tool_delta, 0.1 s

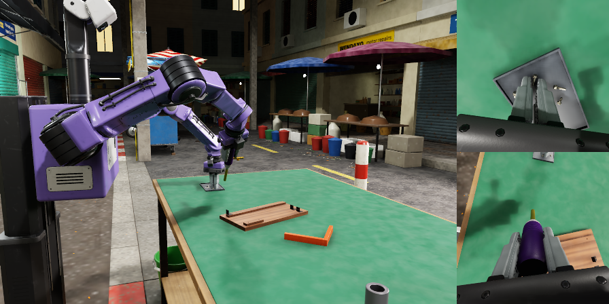R 4 204 1244, -12 77 63, 83 -26 49, 32. L -70 428 1671, 0 100 0, -94 0 34, 9. Base. Camera 1203, 0 15 99, 100 0 0

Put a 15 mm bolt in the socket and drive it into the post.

R500500500500500500490 L500500501500500500503 B500500500
